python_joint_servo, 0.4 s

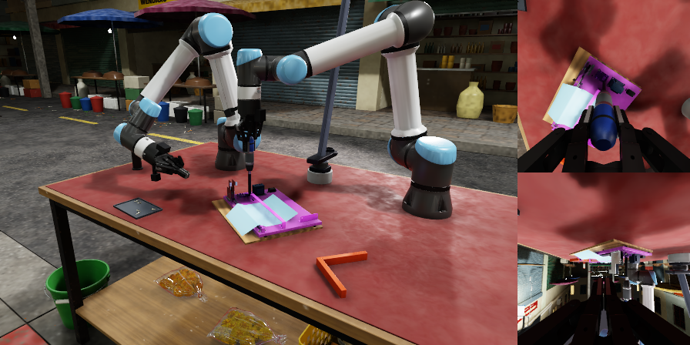R joints -28 16 122 83 43 27, 472 -290 103, -16 90 -40, -99 -17 0, 2. L joints 47 14 96 110 90 -41, 353 -91 207, 0 0 -100, -100 -3 0, 29. Camera 1262 600 482, -77 -55 -31, -58 81 0
right.servo_j([-0.491, 0.283, 2.125, 1.452, 0.759, 0.478])
right.gripper.move(0.002)
left.servo_j([0.820, 0.241, 1.667, 1.918, 1.569, -0.718])
left.gripper.move(0.029)

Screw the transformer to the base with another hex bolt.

right.servo_j([-0.540, 0.283, 2.294, 1.433, 0.576, 0.361])
right.gripper.move(0.000)
left.servo_j([0.819, 0.242, 1.674, 1.928, 1.565, -0.719])
left.gripper.move(0.000)
